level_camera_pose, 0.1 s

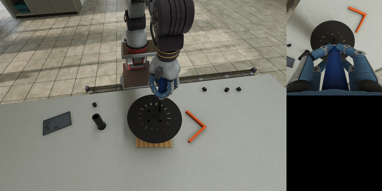R 60 376 315, -1 100 -4, 84 -2 -54, 7, tips 19 -11 145, 18 12 145, -18 6 145, -18 -5 146. Base. Camera 672, -2 78 62, 100 3 0
R515594329499600496584498446007t500500500i500500500m500500500r500500500 B500500500

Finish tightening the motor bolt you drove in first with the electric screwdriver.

R515594329500600495584498446000t498517492i507473484m508481489r508520488
